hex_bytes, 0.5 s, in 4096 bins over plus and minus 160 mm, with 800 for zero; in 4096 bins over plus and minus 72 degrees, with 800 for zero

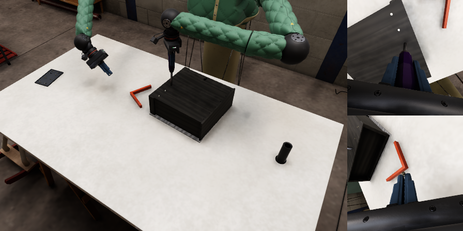R -352 868 1176, 63 67 -40, -77 57 -27, 2. L -13 722 1072, 0 100 -1, -26 1 97, 27. Base. Camera 1758, 0 71 70, 100 0 0

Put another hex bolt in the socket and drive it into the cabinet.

926466AAB8638AA4DEFFF8037FF808800800800D73800800800
